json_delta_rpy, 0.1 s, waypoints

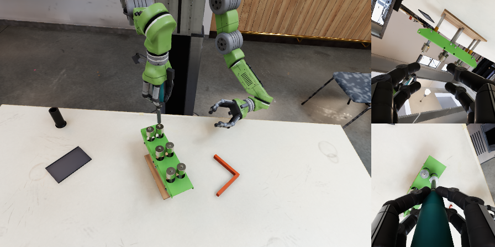R 547 -42 1079, 1 -1 -100, -88 47 -1, 6, tips 18 -11 145, 18 12 145, -18 12 145, -18 -11 145. L 458 185 916, 50 -87 0, 75 43 -50, 42, tips 18 29 147, 18 -29 147, -18 -29 146, -18 29 147. Base. Camera 1100 26 1591, -66 4 -75, -2 100 7

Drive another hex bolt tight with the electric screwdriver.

{"right": {"position": {"x": -0.2, "y": 0.1, "z": -0.1}, "rotation": {"roll": 0.0, "pitch": 0.0, "yaw": 0.9}, "grip": 0.00, "thumb": {"thumb_x": -2.0, "thumb_y": 19.9, "thumb_z": -10.9}, "index": {"index_x": 6.0, "index_y": -27.0, "index_z": -15.5}, "middle": {"middle_x": 7.0, "middle_y": -26.1, "middle_z": -15.0}, "ring": {"ring_x": 7.0, "ring_y": 26.0, "ring_z": -15.9}}, "left": {"position": {"x": 0.1, "y": 0.3, "z": 0.0}, "rotation": {"roll": 0.1, "pitch": 0.0, "yaw": 0.0}, "grip": 0.32, "thumb": {"thumb_x": 0.0, "thumb_y": -0.8, "thumb_z": 0.3}, "index": {"index_x": 0.0, "index_y": 0.4, "index_z": 0.1}, "middle": {"middle_x": 0.0, "middle_y": -0.4, "middle_z": 0.1}, "ring": {"ring_x": 0.0, "ring_y": 0.7, "ring_z": 0.2}}, "base": {"forward": 0.0, "left": 0.1, "turn_left": 0.0}}
